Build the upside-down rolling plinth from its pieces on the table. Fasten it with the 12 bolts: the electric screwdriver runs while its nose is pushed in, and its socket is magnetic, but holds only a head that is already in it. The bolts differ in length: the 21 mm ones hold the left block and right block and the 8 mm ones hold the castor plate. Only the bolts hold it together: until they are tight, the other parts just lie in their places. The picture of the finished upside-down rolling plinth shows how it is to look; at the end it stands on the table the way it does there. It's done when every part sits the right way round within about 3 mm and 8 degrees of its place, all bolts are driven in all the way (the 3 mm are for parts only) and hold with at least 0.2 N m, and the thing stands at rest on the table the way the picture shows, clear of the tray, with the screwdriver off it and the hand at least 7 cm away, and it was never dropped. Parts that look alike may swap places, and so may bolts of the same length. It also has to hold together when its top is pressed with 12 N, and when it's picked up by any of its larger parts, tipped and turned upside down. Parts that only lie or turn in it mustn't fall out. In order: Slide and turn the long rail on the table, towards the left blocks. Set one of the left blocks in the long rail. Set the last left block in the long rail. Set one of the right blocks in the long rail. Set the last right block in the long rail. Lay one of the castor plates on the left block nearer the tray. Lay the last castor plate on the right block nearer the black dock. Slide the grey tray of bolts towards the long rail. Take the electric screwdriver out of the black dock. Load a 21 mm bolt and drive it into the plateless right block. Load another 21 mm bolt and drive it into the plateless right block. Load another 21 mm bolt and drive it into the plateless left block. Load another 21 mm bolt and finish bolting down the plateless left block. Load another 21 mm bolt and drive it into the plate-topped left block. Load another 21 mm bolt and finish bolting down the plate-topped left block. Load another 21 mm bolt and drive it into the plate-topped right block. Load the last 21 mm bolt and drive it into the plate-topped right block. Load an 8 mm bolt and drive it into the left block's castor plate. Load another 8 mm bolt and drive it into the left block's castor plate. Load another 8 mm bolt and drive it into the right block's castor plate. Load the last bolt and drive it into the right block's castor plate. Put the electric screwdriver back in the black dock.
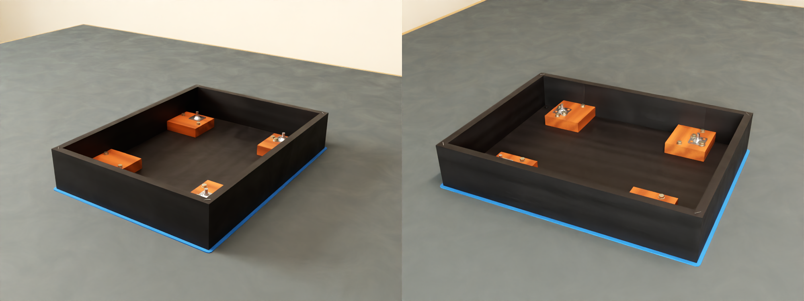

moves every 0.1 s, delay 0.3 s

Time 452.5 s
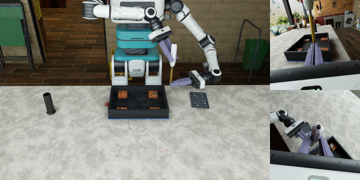C534 R551628520549576458435500424028e442573547 L548665522402510485485499599002e616639604

L500500500
hold
hold
hold
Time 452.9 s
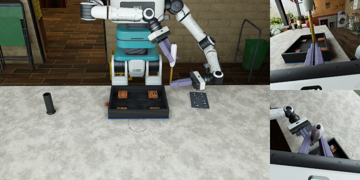C534 R551628520551576461439500421028e441573547 L548665522401511490489499599002e615639601

hold
hold
hold
hold
hold
hold
hold
R500499500
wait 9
L500500500500499500515
L500500500500499500512
hold
hold
hold
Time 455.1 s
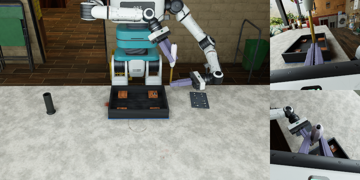C534 R551629520551576461439500421028e441573547 L548666522401511488488499599002e615639602

hold
L502500501
L510500501
L517501501500500498496
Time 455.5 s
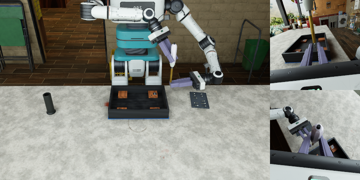C534 R551629520551576461439500421028e441573547 L548666522401511488488499599017e615639602

L517503499500501492500
L514506497500501486500
L513508495500500483500
L513508494500501482500
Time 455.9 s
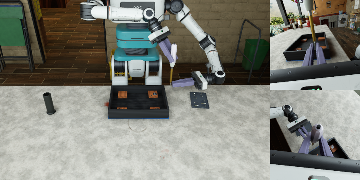C534 R551629520551576461439500421028e441573547 L553666522401512488488499599010e616638602

R496497501500502500500 L513508494500501481500
R492496503500504500500 L513508494500501481500
R485497505500508501500 L514508495500501481500
R479501507501512501500 L514507494500501481500
